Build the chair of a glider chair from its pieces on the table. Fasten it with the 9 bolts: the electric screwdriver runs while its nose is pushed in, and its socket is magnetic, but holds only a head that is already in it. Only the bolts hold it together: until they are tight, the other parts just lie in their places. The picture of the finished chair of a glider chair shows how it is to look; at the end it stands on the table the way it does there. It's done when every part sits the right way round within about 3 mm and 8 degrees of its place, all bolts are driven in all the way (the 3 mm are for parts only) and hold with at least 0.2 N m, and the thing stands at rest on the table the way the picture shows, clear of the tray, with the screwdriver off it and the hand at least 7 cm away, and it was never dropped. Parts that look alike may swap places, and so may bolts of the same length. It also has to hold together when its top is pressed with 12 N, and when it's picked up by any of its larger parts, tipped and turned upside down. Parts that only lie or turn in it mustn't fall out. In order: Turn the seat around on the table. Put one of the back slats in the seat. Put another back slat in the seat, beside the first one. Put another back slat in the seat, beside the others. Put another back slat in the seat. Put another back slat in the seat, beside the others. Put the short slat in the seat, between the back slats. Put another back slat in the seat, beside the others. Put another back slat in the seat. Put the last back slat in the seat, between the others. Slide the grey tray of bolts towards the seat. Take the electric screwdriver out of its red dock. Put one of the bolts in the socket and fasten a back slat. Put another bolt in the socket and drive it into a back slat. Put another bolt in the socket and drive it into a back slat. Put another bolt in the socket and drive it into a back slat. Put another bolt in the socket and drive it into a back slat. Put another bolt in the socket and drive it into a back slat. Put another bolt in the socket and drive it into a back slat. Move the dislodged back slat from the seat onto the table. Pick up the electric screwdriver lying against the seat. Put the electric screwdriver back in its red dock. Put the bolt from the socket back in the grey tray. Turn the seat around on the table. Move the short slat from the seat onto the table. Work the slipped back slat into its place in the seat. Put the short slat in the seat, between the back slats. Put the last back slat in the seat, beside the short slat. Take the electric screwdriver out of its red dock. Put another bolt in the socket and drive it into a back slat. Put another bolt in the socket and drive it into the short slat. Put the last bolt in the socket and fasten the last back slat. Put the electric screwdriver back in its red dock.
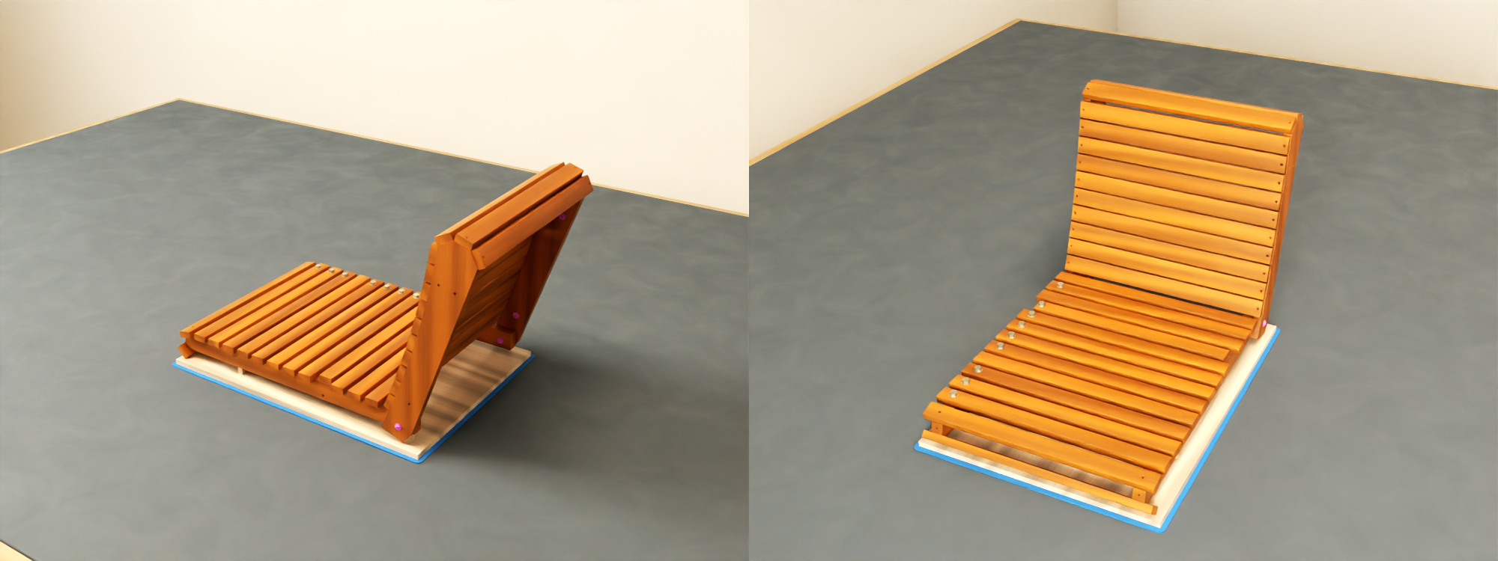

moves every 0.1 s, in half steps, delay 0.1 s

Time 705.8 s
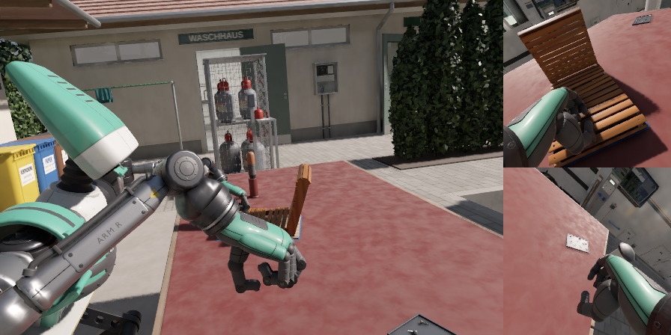C513 R503575360501600501600499507013t517528606i517567608m506543574r490540566l479539559e418561308 L479611537496595468402502518005t518468607i518438608m506457574r490460566l479461560e374565561

R542546472504536498500t500504500i500495500 L500476500
R547552469504540498500i500497500 L501474498e500506500
R547552469502540497500t500497499i500499499 L501476498
R543550471501536498500t500500498i501496498m500500499r500500499l500500499 L500478500500500500500
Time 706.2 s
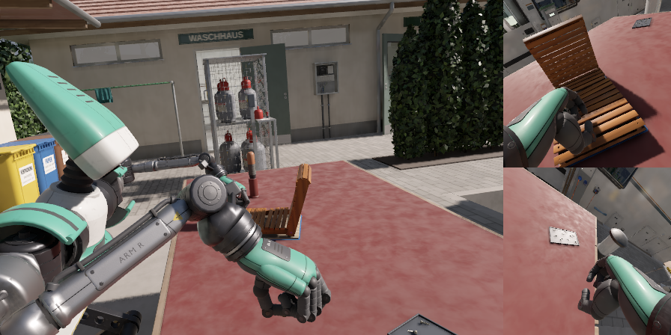C513 R511584355502600503599499483005t517532607i518562608m506543574r490540566l479539559e420562308 L479607537496595468402502518005t518468607i518438608m506457574r490460566l479461560e374565561

R538538475502532497500t500503498i501495498m500500497r500500497l500500497 L502478501
R530534479501528498500t500504499l501500497e517500507 L499482502
R525528483501522498500m500500497r500500497 L500486500e502500501
R519520489501516498500t500499502i499504502m500500502r500500502l500500502e511500505 L500488500
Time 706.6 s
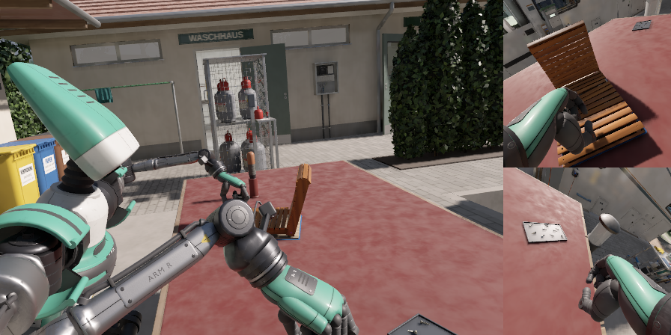C513 R519592350504600504593498462001t518534605i519557606m506543571r490540563l479539557e425564309 L479602537496595468402502518005t518468607i518438608m506457574r490460566l479461560e374565561

R511520490500512500500i499504502r500500502 L500496500e502510501
Rl500500503e502494501
Rm500500502r500500502 Le500508500
Rl500500501e496492499
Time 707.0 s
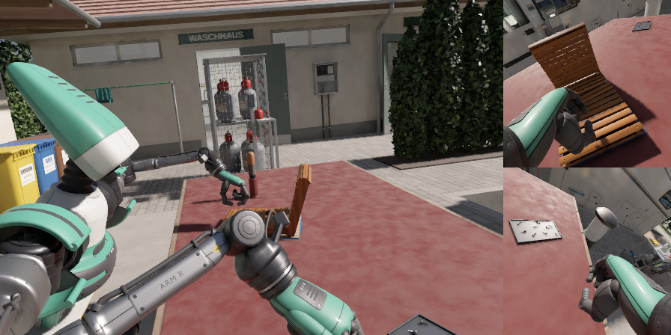C513 R521595349504600504590498456004t518533607i518561608m506543573r490540565l479539559e427565310 L480602537496595468402502518005t518468607i518438608m506457574r490460566l479461560e374565561

Le500508500
Re498494499 L500496500
R500504500
hold
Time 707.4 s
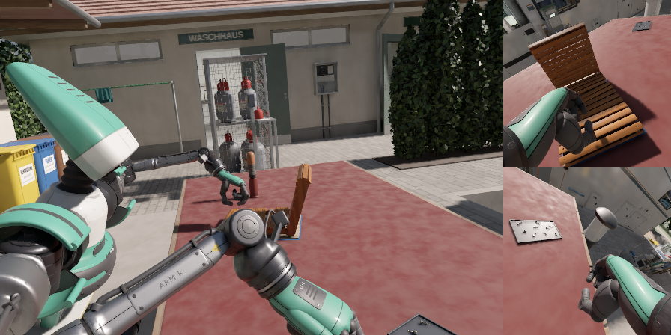C513 R521594349505600504590498456005t518533607i518561608m506543574r490540566l479539560e427564310 L480601537496595468402502518005t518468607i518438608m506457574r490460566l479461560e374565561

hold
hold
hold
hold
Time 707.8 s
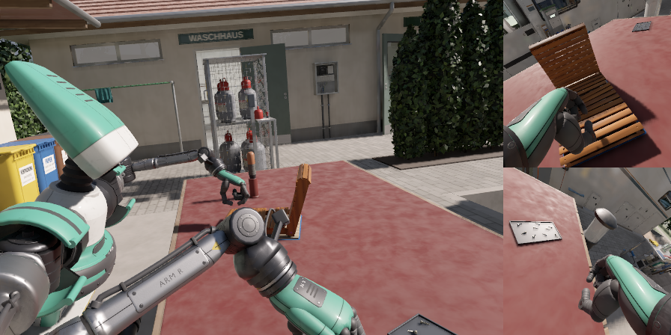C513 R521595349504600504590498456005t518533607i518561608m506543574r490540566l479539560e427564310 L479601537496595468402502518005t518468607i518438608m506457574r490460566l479461560e374565561

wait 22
R500500500 L500500500
R500502500 L500502500
Re496488499
Re493476500 L500502500
R500498500e493466500
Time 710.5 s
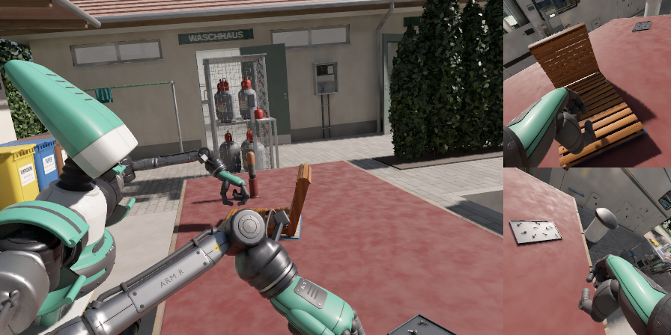C513 R521595349504600504590498456005t518533607i518561608m506543574r490540566l479539560e427564310 L480602537496595468402502518005t518468607i518438608m506457574r490460566l479461560e374564561

Re493464500 Le498466499
R500504500e492462502 Le500462500
Re492458502 Le500454500
Re493456503 Le500446500
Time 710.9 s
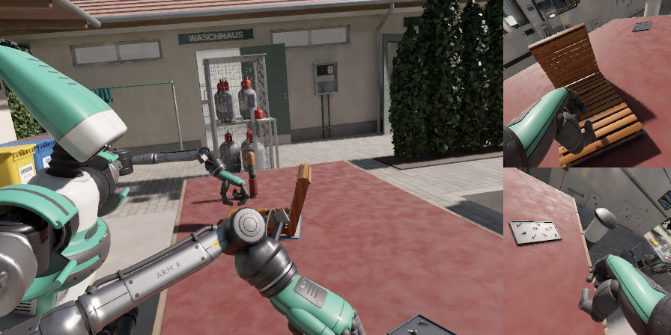C513 R521595349504600504590498456005t518533607i518561608m506543574r490540566l479539560e425557310 L480602537496595468402502518005t518468607i518438608m506457574r490460566l479461560e374557561

Re493456503 Le503446499
R497502501e495458504 Le503448499
R500500500e495462504 L500500500e506452499
Re495466504 Le506458499
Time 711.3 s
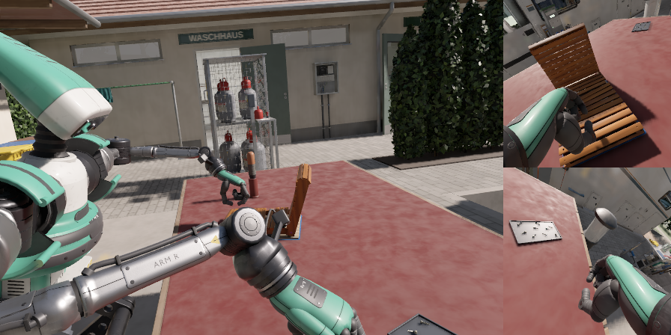C513 R521595349504600504590498456005t518533607i518561608m506543574r490540566l479539560e424548311 L479602537496595468402502518005t518468607i518438608m506457574r490460566l479461560e375546561

R500498500e498470503 Le506464499
L498498499e503470499
R500496500
hold
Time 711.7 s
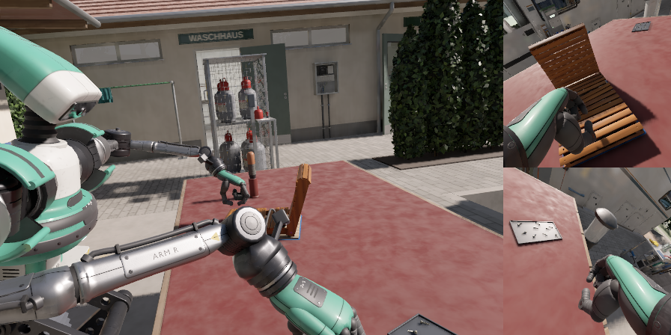C513 R521595349504600504590498456005t518533607i518561608m506543574r490540566l479539560e424542312 L479601537496595468402502518005t518468607i518438608m506457574r490460566l479461560e376539561

hold
hold
hold
hold
hold
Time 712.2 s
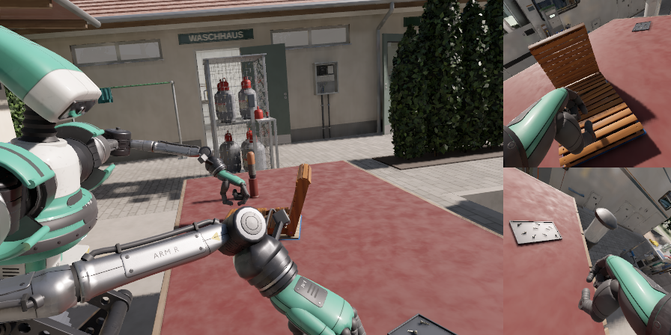C513 R521595349504600504590498456005t518533607i518561608m506543574r490540566l479539560e424542312 L479602537496595468402502518005t518468607i518438608m506457574r490460566l479461560e376538561

hold
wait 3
B503506500
B509517500
B516532500
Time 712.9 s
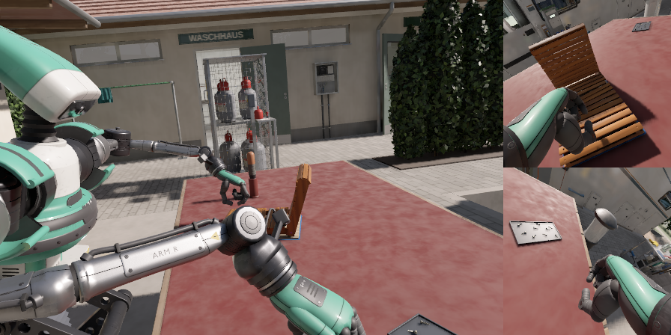C513 R521595349504600505590498456005t518533607i518561608m506543574r490540566l479539560e425541315 L479601537496595469402502518005t518468607i518438608m506457574r490460566l479461560e377538564

B521544500
B525552500
B527554500
B525551500
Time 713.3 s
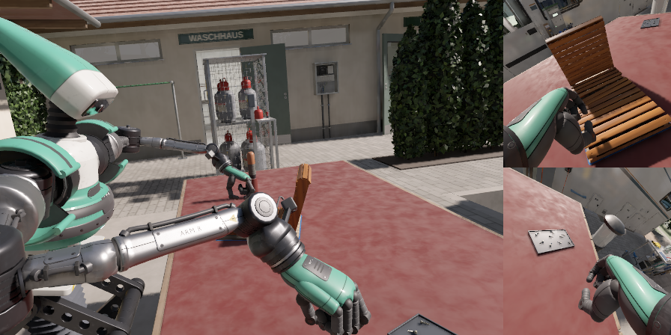C513 R527595366504600504590498456005t518533607i518561608m506543574r490540566l479539560e429541329 L485602554496595468402502518005t518468607i518438608m506457574r490460566l479461560e382538578

B521543500
R498500496 B516531500
B509517500
hold
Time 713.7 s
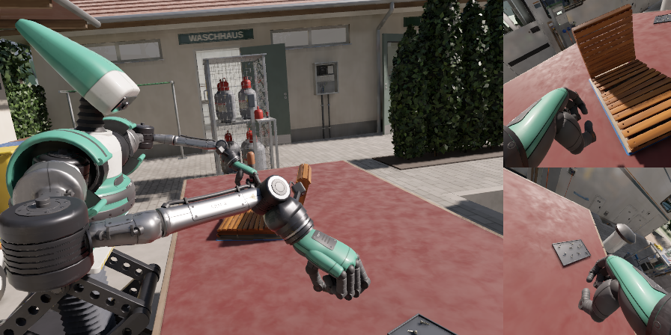C513 R533594385504600504590498456005t518533607i518561608m506543574r490540566l479539560e436541347 L491602573496595468402502518005t518468607i518438608m506457574r490460566l479461560e388538596

hold
hold
hold
hold
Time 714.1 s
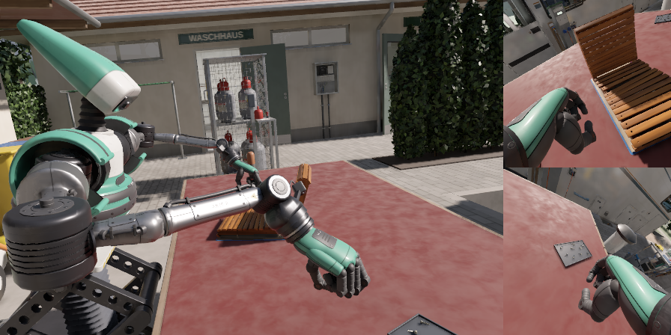C513 R533595385504600504590498456005t518533607i518561608m506543574r490540566l479539560e436541349 L492601573496595469402502518005t518468607i518438608m506457574r490460566l479461560e388538598

hold
hold
hold
hold
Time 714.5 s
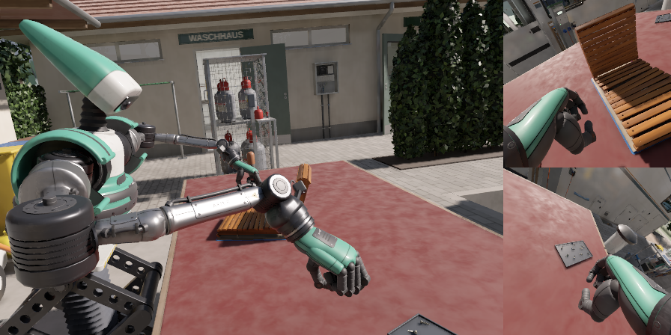C513 R533595386504600504590498456005t518533607i518561608m506543574r490540566l479539560e436541349 L492601574496595468402502518005t518468607i518438608m506457574r490460566l479461560e388538598

hold
hold
hold
hold
